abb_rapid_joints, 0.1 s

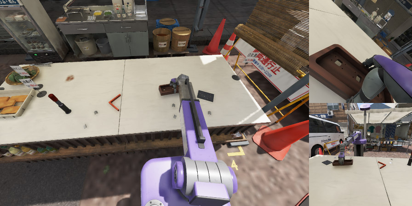R joints 10 77 175 17 -42 -28, 787 -75 830, 0 1 -100, 99 16 0, 93, tips 15 -8 122, 21 104 119, 4 101 123, -13 104 119, -28 94 102. Torso joints 683. Base. Head -5 54. Camera 30 164 1653, 58 -5 -81, -9 -100 0
MoveAbsJ [9.9,76.5,174.7,17.3,-42.2,-28.0], vmax, fine, tool0;
g_MoveTo 93.1;
Set_thumb [15.0,-8.3,122.4];
Set_index [21.2,103.6,118.9];
Set_middle [4.4,100.8,122.9];
Set_ring [-12.5,104.0,119.4];
Set_little [-28.2,94.1,102.3];
Set_torso [682.9];
Set_base [0.0,0.0,0.0];
Set_head [-5.0,54.0];

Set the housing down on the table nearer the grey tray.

MoveAbsJ [13.5,76.4,206.7,23.1,-45.0,-38.9], vmax, fine, tool0;
g_MoveTo 80.7;
Set_thumb [15.9,32.3,121.4];
Set_index [20.7,84.1,122.9];
Set_middle [4.7,87.6,123.1];
Set_ring [-11.5,102.0,120.4];
Set_little [-28.3,94.9,101.9];
